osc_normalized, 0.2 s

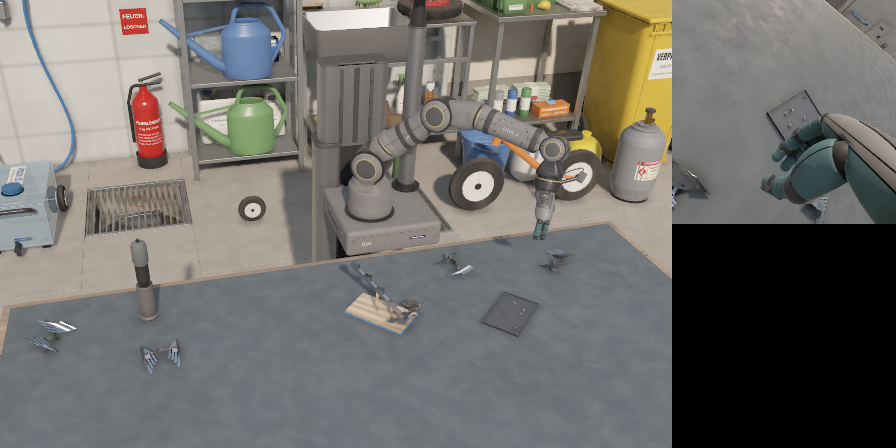R 451 337 903, -26 17 -95, 75 -58 -31, 17, tips 13 24 105, 18 54 106, 3 54 105. Base. Camera 1788 -581 1843, -82 23 -52, 26 97 1

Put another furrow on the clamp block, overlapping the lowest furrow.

[0.000, 0.002, -0.001, 0.000, 0.000, 0.000, 0.57, 0.000, 0.000, 0.000, 0.000, 0.000, 0.000, 0.000, 0.000, 0.000, 0.000, 0.218, 0.000]
